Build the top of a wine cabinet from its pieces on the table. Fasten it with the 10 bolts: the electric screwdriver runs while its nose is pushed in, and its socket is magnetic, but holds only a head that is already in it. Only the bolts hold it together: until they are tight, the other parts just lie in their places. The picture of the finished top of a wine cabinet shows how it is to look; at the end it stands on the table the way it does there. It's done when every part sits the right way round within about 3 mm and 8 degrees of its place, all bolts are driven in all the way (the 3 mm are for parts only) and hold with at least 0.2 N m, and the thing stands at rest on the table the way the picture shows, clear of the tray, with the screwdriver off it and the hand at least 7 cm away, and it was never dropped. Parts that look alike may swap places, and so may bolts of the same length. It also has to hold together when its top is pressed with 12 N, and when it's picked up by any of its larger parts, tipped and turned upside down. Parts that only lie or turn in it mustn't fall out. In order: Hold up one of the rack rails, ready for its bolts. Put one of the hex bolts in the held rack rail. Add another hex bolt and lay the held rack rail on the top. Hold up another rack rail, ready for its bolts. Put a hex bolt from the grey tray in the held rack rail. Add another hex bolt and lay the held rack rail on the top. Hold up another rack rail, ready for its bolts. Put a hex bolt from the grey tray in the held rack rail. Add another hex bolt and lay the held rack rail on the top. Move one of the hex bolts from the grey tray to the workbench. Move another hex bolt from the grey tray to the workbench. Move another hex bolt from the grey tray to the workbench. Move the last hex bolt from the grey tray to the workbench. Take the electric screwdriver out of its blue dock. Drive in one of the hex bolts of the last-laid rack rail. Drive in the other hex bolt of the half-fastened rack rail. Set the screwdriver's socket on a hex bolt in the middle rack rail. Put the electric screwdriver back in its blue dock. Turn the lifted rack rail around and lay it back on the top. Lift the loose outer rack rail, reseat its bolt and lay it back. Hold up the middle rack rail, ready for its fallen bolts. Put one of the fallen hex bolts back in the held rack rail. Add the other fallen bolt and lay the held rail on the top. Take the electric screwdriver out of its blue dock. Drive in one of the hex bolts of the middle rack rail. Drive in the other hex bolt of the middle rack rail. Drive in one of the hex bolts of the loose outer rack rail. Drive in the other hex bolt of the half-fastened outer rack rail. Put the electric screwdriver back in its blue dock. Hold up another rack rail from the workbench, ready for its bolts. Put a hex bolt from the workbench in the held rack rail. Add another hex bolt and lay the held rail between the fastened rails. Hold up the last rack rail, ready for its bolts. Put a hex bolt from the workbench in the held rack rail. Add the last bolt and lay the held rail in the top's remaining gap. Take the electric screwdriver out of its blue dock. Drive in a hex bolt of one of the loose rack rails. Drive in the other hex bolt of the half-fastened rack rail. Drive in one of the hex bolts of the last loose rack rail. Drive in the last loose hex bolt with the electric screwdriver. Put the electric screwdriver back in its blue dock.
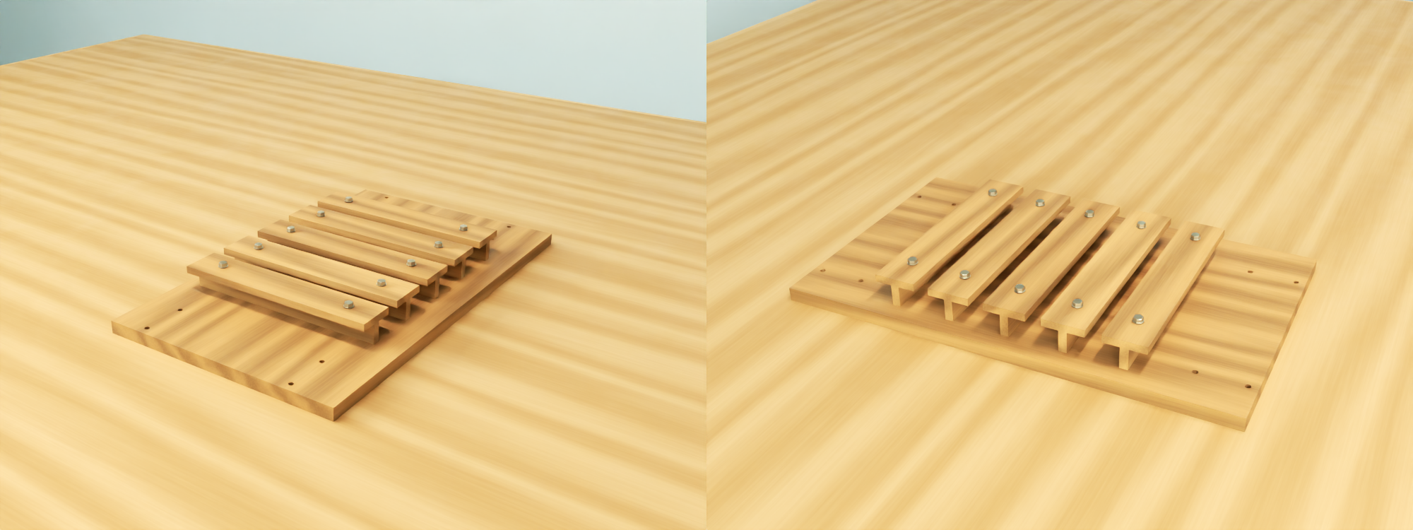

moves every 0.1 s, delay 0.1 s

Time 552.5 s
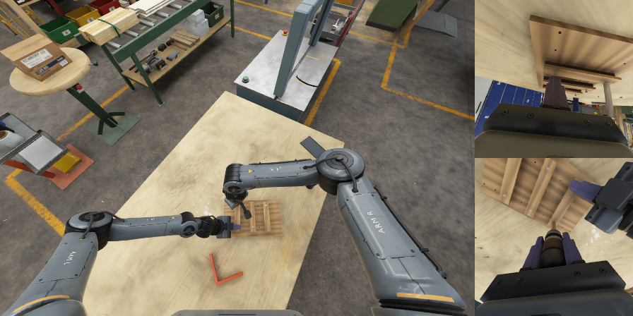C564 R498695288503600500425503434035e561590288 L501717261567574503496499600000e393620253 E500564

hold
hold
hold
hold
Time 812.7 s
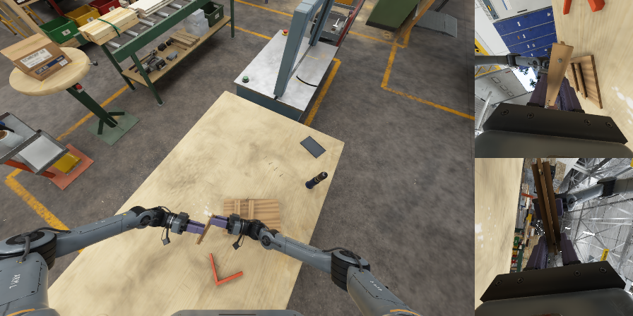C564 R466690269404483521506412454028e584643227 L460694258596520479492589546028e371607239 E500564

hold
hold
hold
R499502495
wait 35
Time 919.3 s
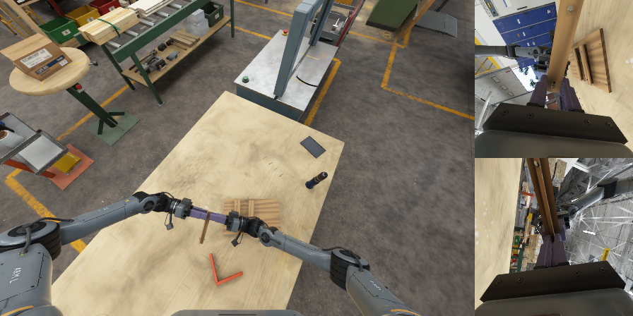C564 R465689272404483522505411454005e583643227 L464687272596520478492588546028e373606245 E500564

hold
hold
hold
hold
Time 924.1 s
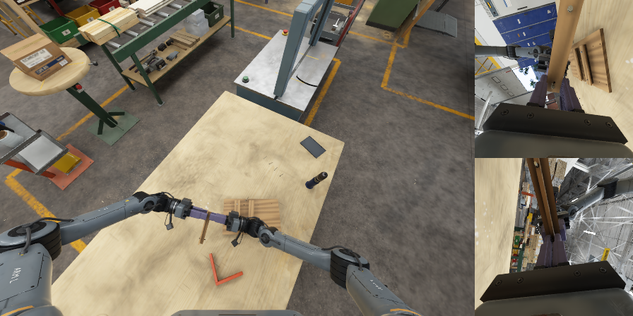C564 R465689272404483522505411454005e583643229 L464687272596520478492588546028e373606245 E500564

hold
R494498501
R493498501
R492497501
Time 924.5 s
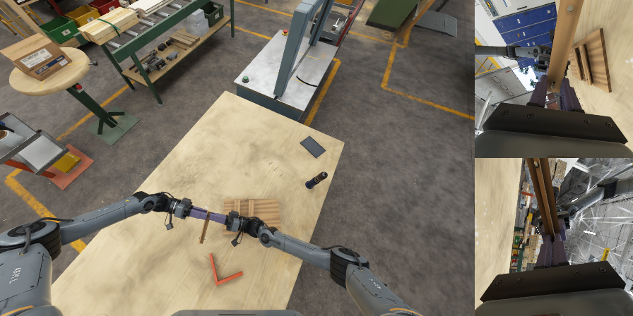C564 R465689272404483522505411454005e583643229 L464687272596520478492588546028e373606245 E500564

R492497501
R492497501
R491496502
R491496502
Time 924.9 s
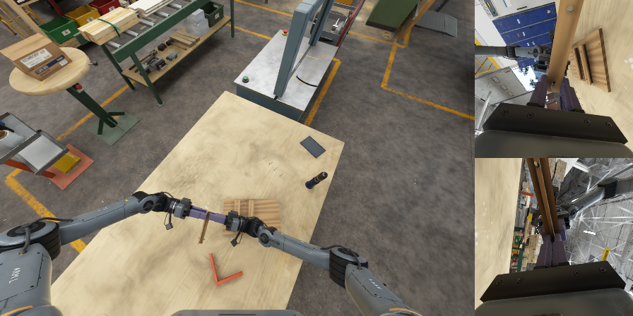C564 R464689273404483522505411454006e582643229 L463687273596520478492588546028e373606245 E500564

R491496502
R490496501
R489496501
R489495502
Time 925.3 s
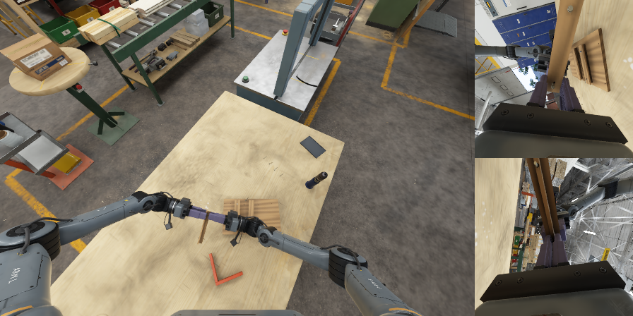C564 R464689273404483522505411454005e582643229 L463687273596520478492588546028e373605245 E500564

R489495502
R488495502
R488495502
R487495502
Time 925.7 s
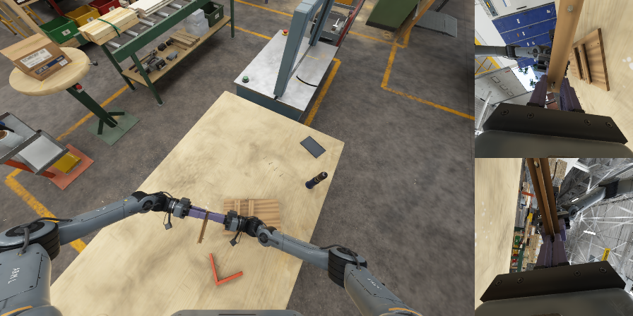C564 R463689273404483522505411454005e582643229 L463687273596520479492588546028e373605245 E500564

R487495502
R487495502
R487495502
hold
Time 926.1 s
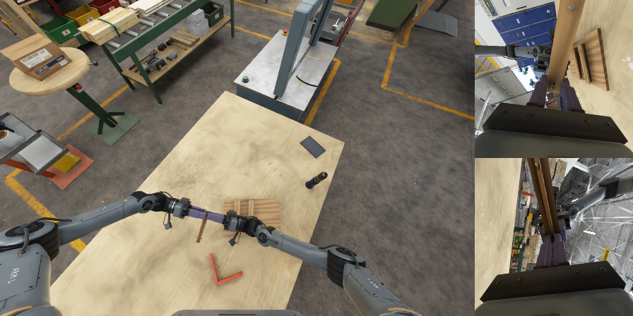C564 R462689273404483522505411454006e581643229 L462687273596520479492588546028e373605245 E500564

hold
R489495502
hold
hold
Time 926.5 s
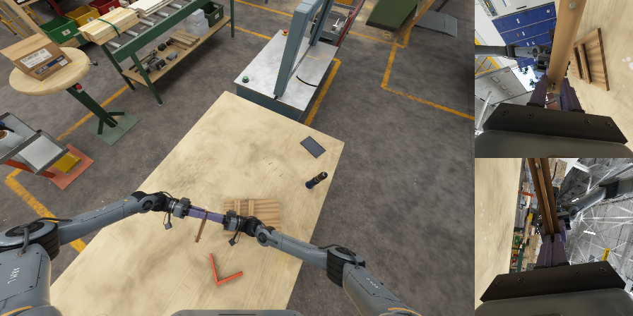C564 R462688273404483522505411454006e581643229 L463687273596520479492588546028e373605245 E500564

hold
hold
hold
hold
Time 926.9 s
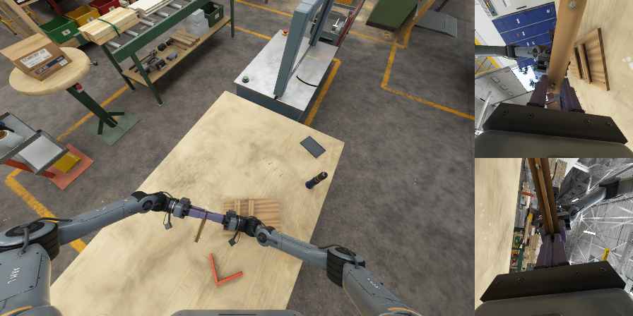C564 R462688273404483522505411454006e581643229 L463687273596520479492588546028e373605245 E500564

hold
hold
hold
hold
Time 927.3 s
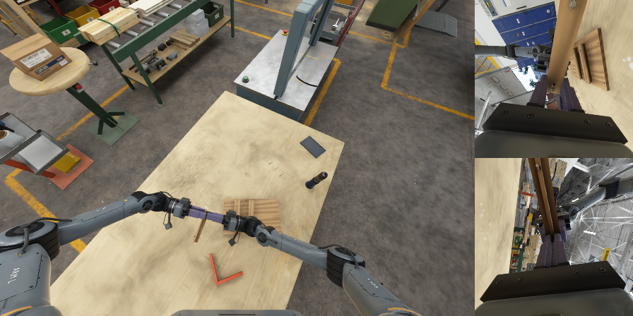C564 R462688273404483522505411454005e581643229 L463687273596520479492588546028e373605245 E500564

hold
hold
hold
hold
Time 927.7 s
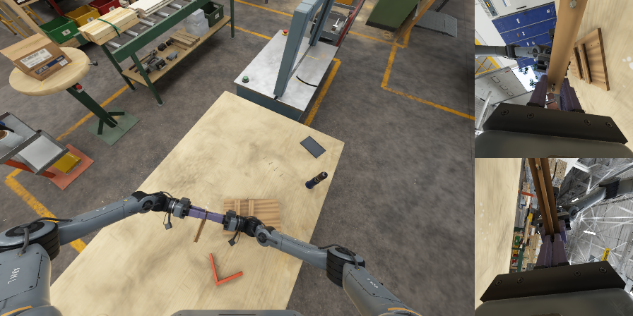C564 R462688273404483522505411454005e581643229 L463687273596520479492588546028e373605245 E500564

hold
hold
hold
hold
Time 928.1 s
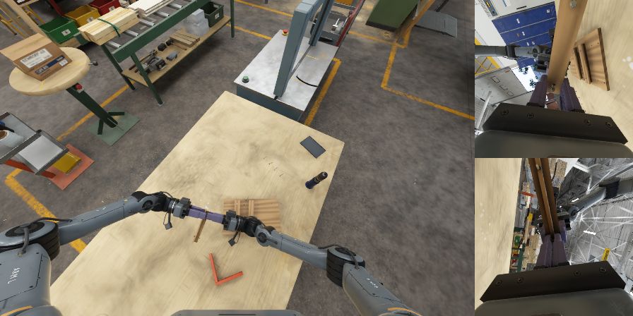C564 R462688273404483522505411454006e581643229 L463687273596520479492588546028e373605245 E500564

hold
hold
hold
hold
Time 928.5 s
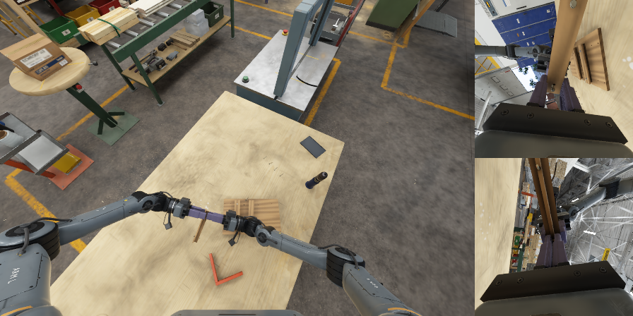C564 R462688273404483522505411454005e581643229 L463687273596520479492588546028e373605245 E500564

hold
hold
hold
hold
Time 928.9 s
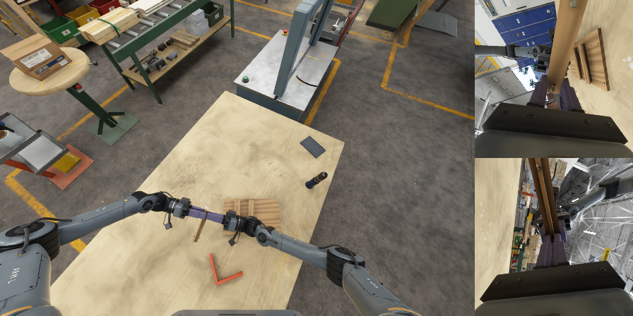C564 R462688273404483522505411454005e581643229 L463687273596520479492588546028e373605245 E500564

hold
hold
hold
hold
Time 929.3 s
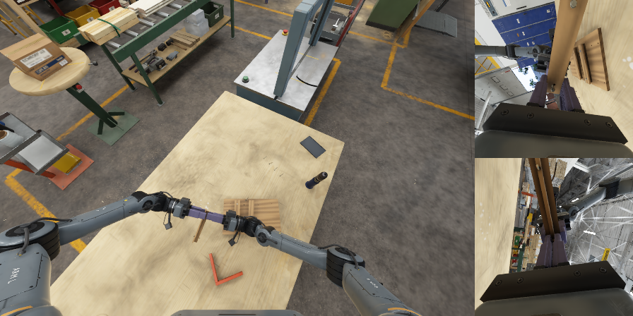C564 R462688273404483522505411454005e581643229 L463687273596520479492588546028e373605245 E500564

hold
hold
hold
hold
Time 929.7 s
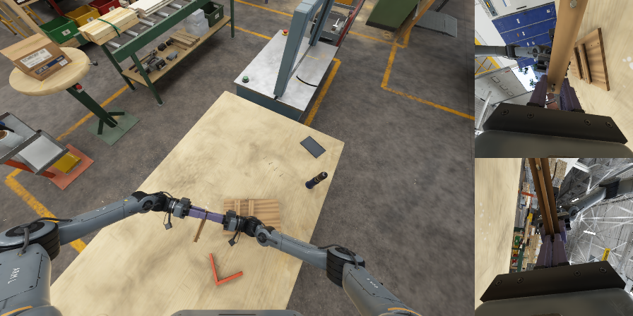C564 R462688273404483522505411454006e581643229 L463687273596520479492588546028e373605245 E500564

hold
hold
hold
hold
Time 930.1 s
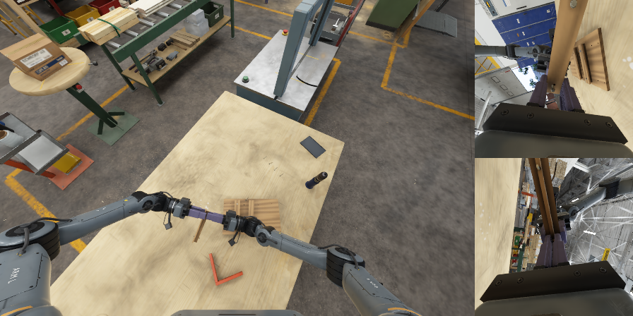C564 R462688273404483522505411454005e581643229 L463687273596520479492588546028e373605245 E500564

hold
hold
hold
hold
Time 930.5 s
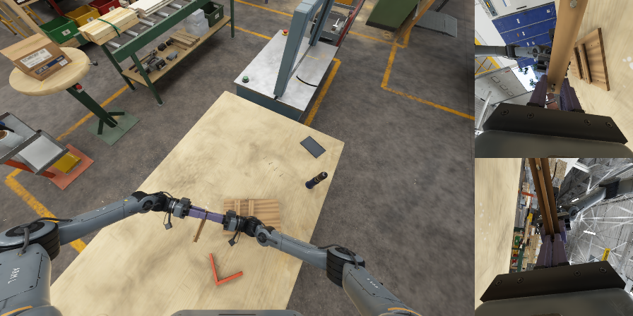C564 R462688273404483522505411454006e581643229 L463687273596520479492588546028e373605245 E500564

hold
hold
hold
hold
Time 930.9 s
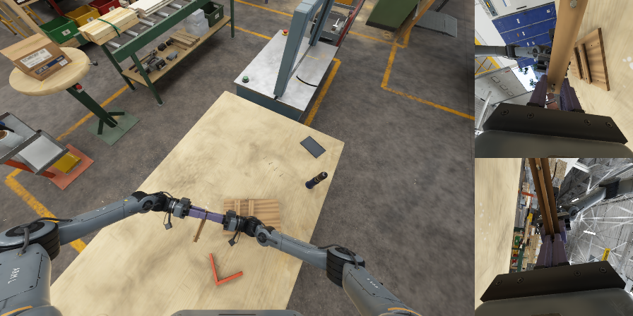C564 R462688273404483522505411454006e581643229 L463687273596520479492588546028e373605245 E500564

hold
hold
hold
hold
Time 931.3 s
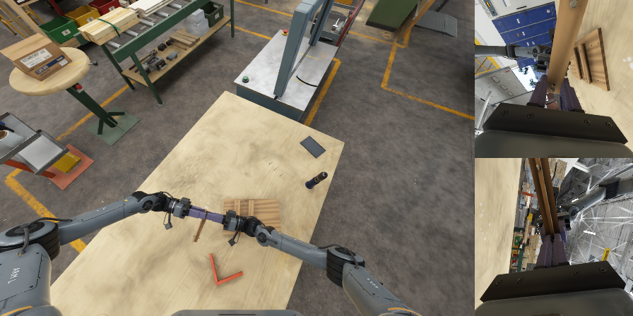C564 R462688273404483522505411454006e581643229 L463687273596520479492588546028e373605245 E500564

hold
hold
hold
hold
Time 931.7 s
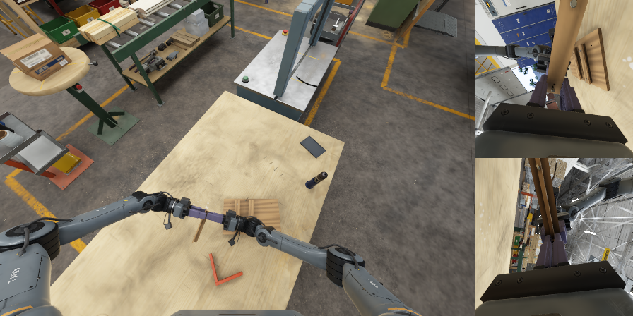C564 R462688273404483522505411454006e581643229 L463687273596520479492588546028e373605245 E500564

hold
hold
hold
hold
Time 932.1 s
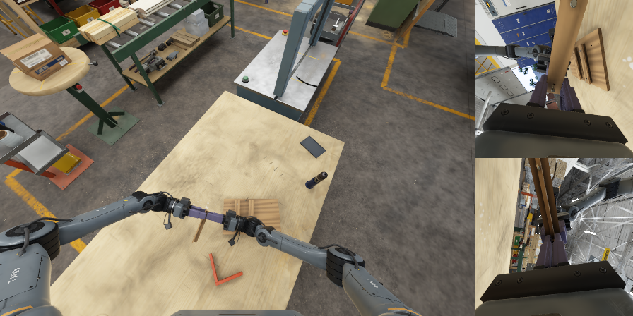C564 R462688273404483522505411454006e581643229 L463687273596520479492588546028e373605245 E500564

hold
hold
hold
hold
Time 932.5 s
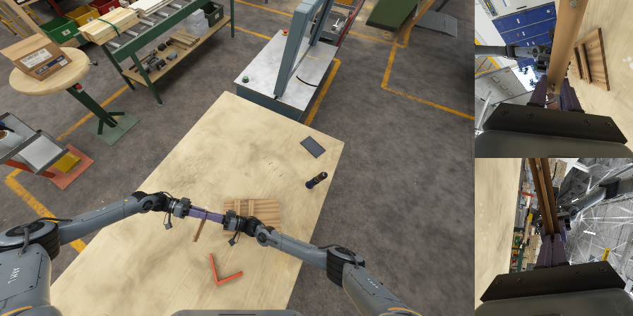C564 R462688273404483522505411454006e581643229 L463687273596520479492588546028e373605245 E500564

hold
hold
hold
hold
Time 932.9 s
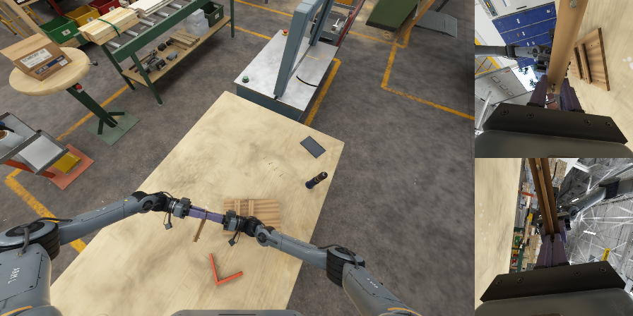C564 R462688273404483522505411454006e581643229 L463687273596520479492588546028e373605245 E500564

hold
hold
hold
hold
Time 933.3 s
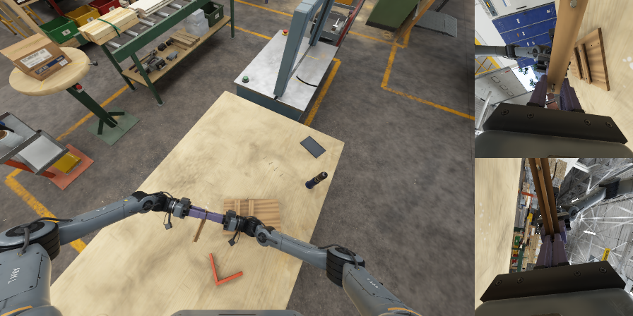C564 R462688273404483522505411454006e581643229 L463687273596520479492588546028e373605245 E500564

hold
hold
hold
hold
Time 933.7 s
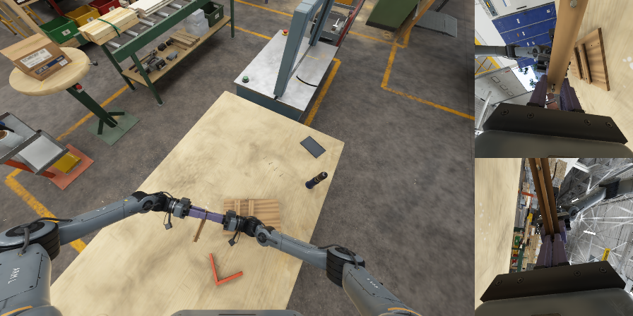C564 R462688273404483522505411454006e581643229 L463687273596520479492588546028e373605245 E500564

hold
hold
hold
hold
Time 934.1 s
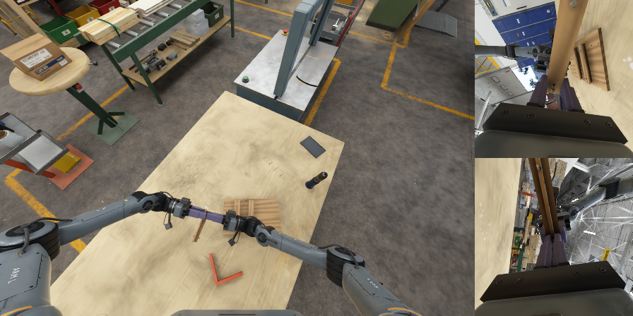C564 R462688273404483522505411454006e581643229 L463687273596520479492588546028e373605245 E500564

hold
hold
hold
hold
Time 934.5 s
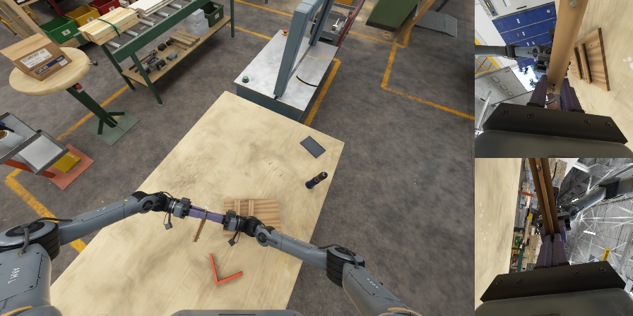C564 R461688273404483522505411454006e581643229 L463687273596520479492588546028e373605245 E500564

hold
hold
hold
hold
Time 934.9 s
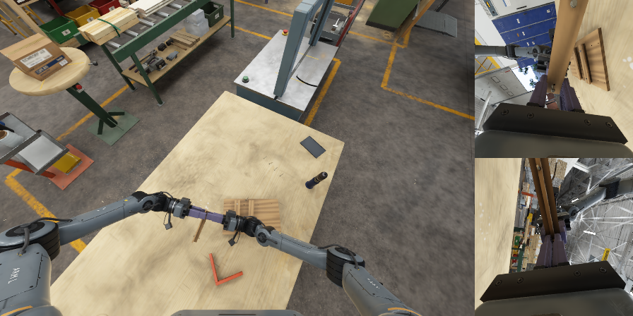C564 R461688273404483522505411454006e581643229 L463687273596520479492588546028e373605245 E500564

hold
hold
hold
hold
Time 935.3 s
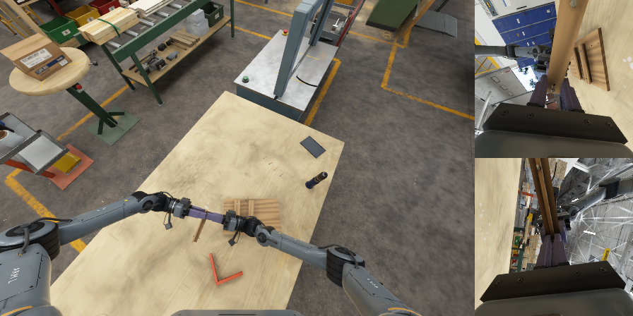C564 R461688273404483522505411454006e581643229 L463687273596520479492588546028e373605245 E500564

hold
hold
hold
hold
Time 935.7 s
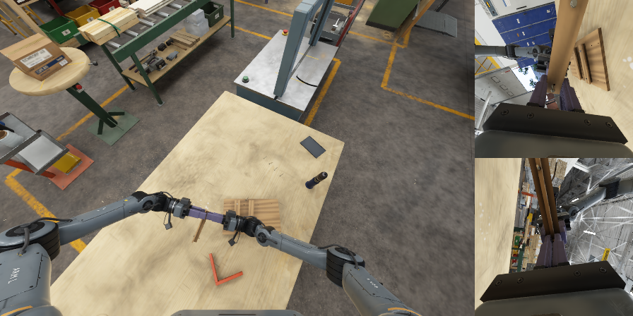C564 R461688273404483522505411454006e581643229 L463687273596520479492588546028e373605245 E500564

hold
hold
hold
hold
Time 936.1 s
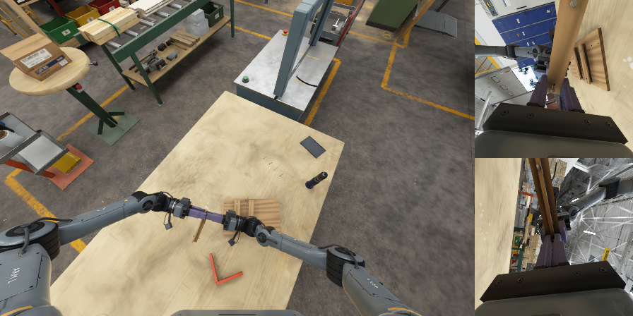C564 R461688273404483522505411454006e581643229 L463687273596520479492588546028e373605245 E500564

hold
hold
hold
hold
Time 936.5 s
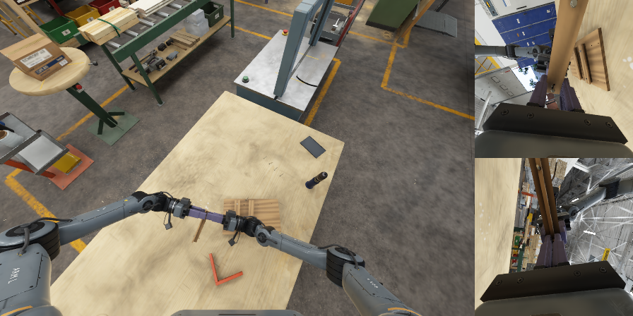C564 R461688273404483522505411454006e581643229 L463687273596520479492588546028e373605245 E500564

hold
hold
hold
hold
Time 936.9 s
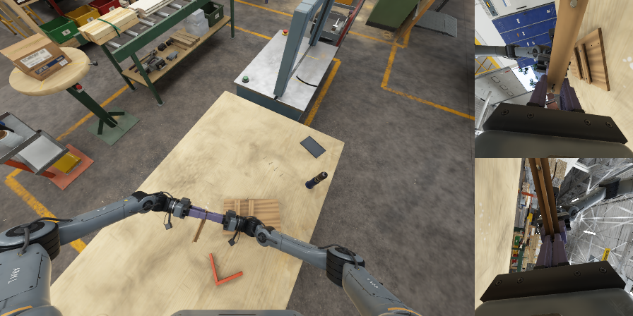C564 R461688273404483522505411454006e581643229 L463687273596520479492588546028e373605245 E500564

hold
hold
hold
hold
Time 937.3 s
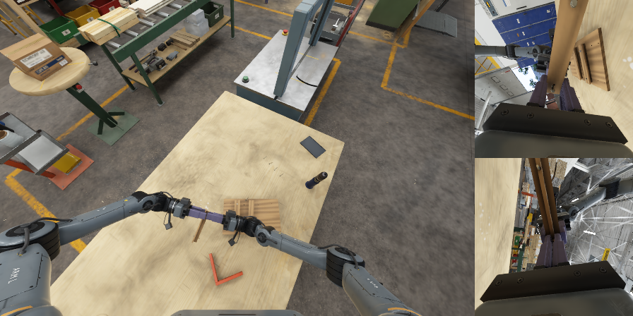C564 R461688273404483522505411454006e581643229 L463687273596520479492588546028e373605245 E500564

hold
hold
hold
hold
